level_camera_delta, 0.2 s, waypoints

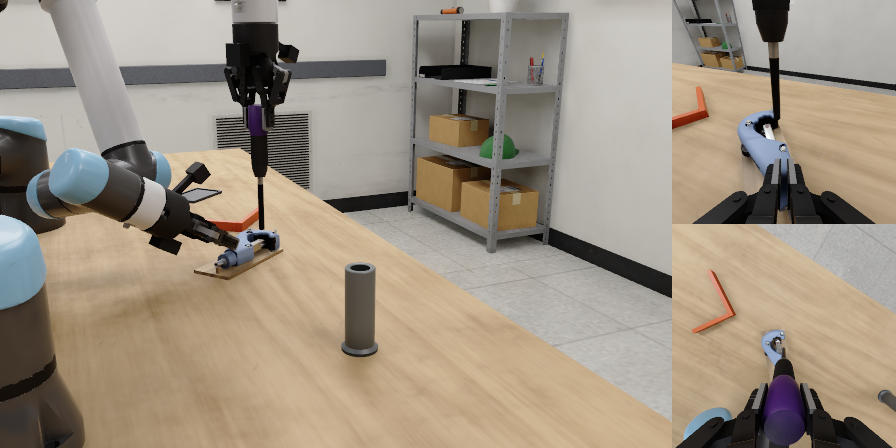R -132 145 1131, 0 100 -1, 79 0 -61, 34. L -190 344 1064, 63 53 58, 68 0 -74, 6. Camera 1163, 0 29 96, 100 0 0

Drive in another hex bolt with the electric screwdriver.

R515500520500501500466 L500502500499499500502
